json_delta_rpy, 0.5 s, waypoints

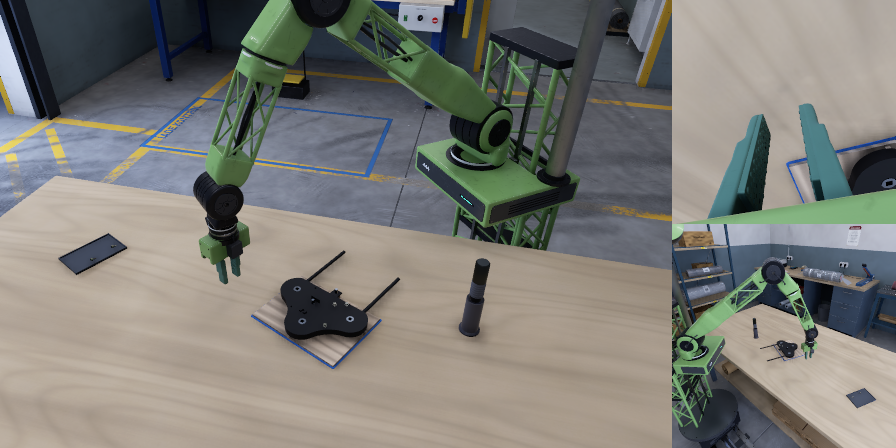R 847 103 48, 1 0 -100, -92 -39 -1, 27. Base. Camera 1030 1104 923, -34 -73 -59, -91 42 0

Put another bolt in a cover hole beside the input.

{"arm": {"position": {"x": 31.7, "y": -37.4, "z": 0.5}, "rotation": {"roll": 0.0, "pitch": 0.0, "yaw": -31.3}}, "base": {"forward": -0.2, "left": 0.2, "turn_left": 0.0}}
